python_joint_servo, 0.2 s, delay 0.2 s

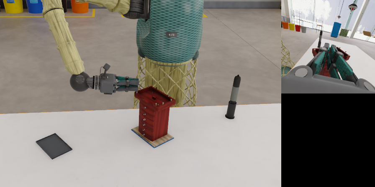R joints 121 45 22 104 -145 66 44, 656 -168 249, -17 98 -9, 98 16 -7, 6. Torso joints 662. Base. Camera 1823 -93 854, -87 -4 -49, -6 100 3
arm.servo_j([2.109, 0.784, 0.383, 1.822, -2.531, 1.159, 0.776])
arm.gripper.move(0.006)
torso.move(0.662)
base.move(0.000, 0.000, 0.000)

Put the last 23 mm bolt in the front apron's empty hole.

arm.servo_j([2.098, 0.781, 0.383, 1.819, -2.529, 1.159, 0.767])
arm.gripper.move(0.003)
